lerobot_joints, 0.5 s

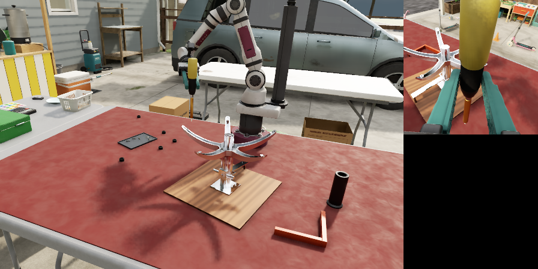R joints 79 15 126 30 105 3, 254 -184 295, 82 48 -33, 51 -86 0, 29. Camera 1217 218 557, -86 -32 -40, -36 93 3
{"j1.pos": 79.4, "j2.pos": 14.6, "j3.pos": 126.4, "j4.pos": 29.7, "j5.pos": 105.0, "j6.pos": 2.9, "grip.pos": 37}

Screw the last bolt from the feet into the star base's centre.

{"j1.pos": 55.8, "j2.pos": 13.6, "j3.pos": 120.2, "j4.pos": 28.6, "j5.pos": 109.5, "j6.pos": 7.3, "grip.pos": 0}
